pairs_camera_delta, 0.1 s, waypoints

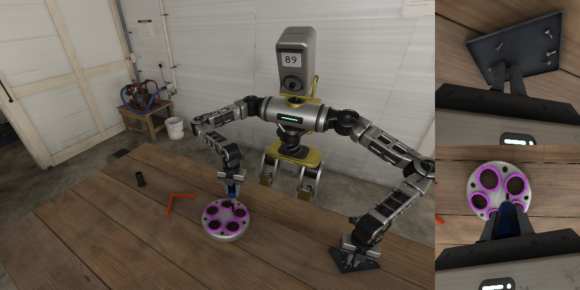R 64 202 929, 7 84 54, 94 13 -31, 33. L 504 438 810, 7 84 54, 92 16 -37, 11. Base. Camera 854, -7 -84 -54

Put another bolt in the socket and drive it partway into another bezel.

R: position x=-2 y=-1 z=+1 rotation rx=+0.1 ry=-0.3 rz=-0.3 grip=-10 | L: position x=-1 y=+0 z=+0 | base forward=+0 left=+0 turn_left=+0.0
